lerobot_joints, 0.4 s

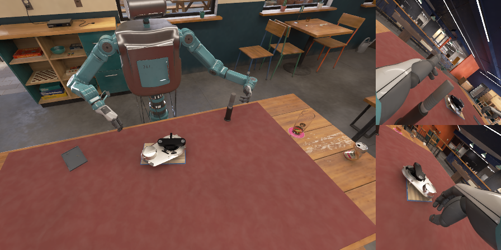R joints 13 50 -8 120 59 -64 -3, 458 -271 157, 10 10 -99, 83 53 14, 20, tips 15 29 125, 24 64 125, 6 65 125. L joints 13 41 29 55 121 -91 -5, 426 461 201, 9 -100 1, -100 -9 0, 0, tips 64 -96 80, 23 -81 105, 5 -84 111. Torso joints 311. Base. Camera 1205 -101 850, -67 21 -71, 29 96 1
{"right_j1.pos": 13.4, "right_j2.pos": 50.4, "right_j3.pos": -7.7, "right_j4.pos": 120.4, "right_j5.pos": 59.2, "right_j6.pos": -64.0, "right_j7.pos": -3.0, "right_grip.pos": 21, "right_thumb_x.pos": 14.9, "right_thumb_y.pos": 29.2, "right_thumb_z.pos": 124.6, "right_index_x.pos": 23.8, "right_index_y.pos": 64.3, "right_index_z.pos": 125.2, "right_middle_x.pos": 6.2, "right_middle_y.pos": 64.9, "right_middle_z.pos": 125.2, "left_j1.pos": 13.4, "left_j2.pos": 40.9, "left_j3.pos": 28.9, "left_j4.pos": 55.1, "left_j5.pos": 121.4, "left_j6.pos": -90.8, "left_j7.pos": -5.1, "left_grip.pos": 0, "left_thumb_x.pos": 63.9, "left_thumb_y.pos": -95.9, "left_thumb_z.pos": 80.2, "left_index_x.pos": 23.3, "left_index_y.pos": -80.7, "left_index_z.pos": 105.1, "left_middle_x.pos": 4.5, "left_middle_y.pos": -84.2, "left_middle_z.pos": 110.8, "t1.pos": 311.5, "forward.pos": 0.0, "left.pos": 0.0, "turn_left.pos": 0.0}

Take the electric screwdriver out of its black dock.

{"right_j1.pos": 13.4, "right_j2.pos": 50.4, "right_j3.pos": -7.6, "right_j4.pos": 120.4, "right_j5.pos": 59.3, "right_j6.pos": -64.0, "right_j7.pos": -3.1, "right_grip.pos": 21, "right_thumb_x.pos": 14.8, "right_thumb_y.pos": 29.3, "right_thumb_z.pos": 124.6, "right_index_x.pos": 23.4, "right_index_y.pos": 64.0, "right_index_z.pos": 125.1, "right_middle_x.pos": 6.2, "right_middle_y.pos": 64.7, "right_middle_z.pos": 125.1, "left_j1.pos": 11.3, "left_j2.pos": 39.5, "left_j3.pos": 29.6, "left_j4.pos": 59.3, "left_j5.pos": 121.3, "left_j6.pos": -89.1, "left_j7.pos": -3.7, "left_grip.pos": 0, "left_thumb_x.pos": 63.9, "left_thumb_y.pos": -95.9, "left_thumb_z.pos": 80.2, "left_index_x.pos": 23.3, "left_index_y.pos": -80.8, "left_index_z.pos": 105.1, "left_middle_x.pos": 4.5, "left_middle_y.pos": -84.4, "left_middle_z.pos": 110.8, "t1.pos": 311.5, "forward.pos": 0.1, "left.pos": -0.2, "turn_left.pos": 0.0}
